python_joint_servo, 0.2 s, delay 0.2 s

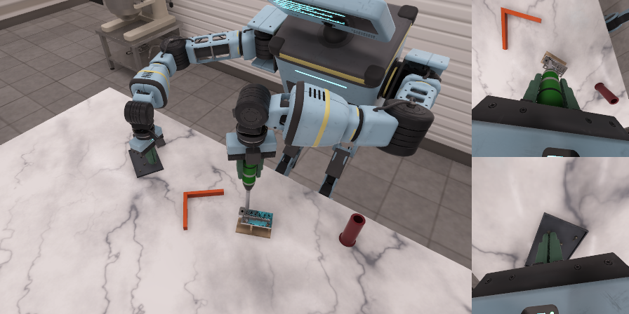R joints 107 58 -86 84 84 -82 110, 554 -409 28, 0 0 -100, 99 12 0, 2. L joints 133 7 -91 71 -78 95 -73, 554 -2 228, -1 0 -100, -67 74 0, 35. Torso joints 358. Base. Camera 990 261 798, -58 -40 -71, -58 81 1
right.servo_j([1.867, 1.013, -1.504, 1.474, 1.460, -1.423, 1.917])
right.gripper.move(0.002)
left.servo_j([2.329, 0.121, -1.581, 1.241, -1.358, 1.662, -1.280])
left.gripper.move(0.035)
torso.move(0.358)
base.move(0.000, 0.000, 0.000)

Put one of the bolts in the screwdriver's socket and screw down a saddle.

right.servo_j([1.867, 1.012, -1.504, 1.472, 1.460, -1.423, 1.916])
right.gripper.move(0.000)
left.servo_j([2.319, 0.122, -1.586, 1.244, -1.364, 1.654, -1.279])
left.gripper.move(0.000)
